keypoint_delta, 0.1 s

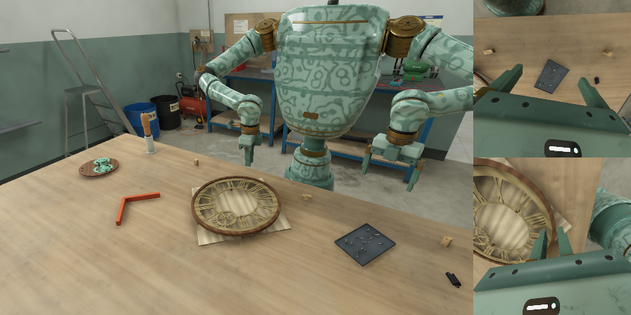R 42 471 818, -1 100 -1, 34 1 94, 21. L 429 405 597, 0 100 -1, 71 0 -71, 110. Base. Camera 578, -1 49 87, 100 1 0

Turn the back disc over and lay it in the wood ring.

R500493499500501501500501501 L500500500
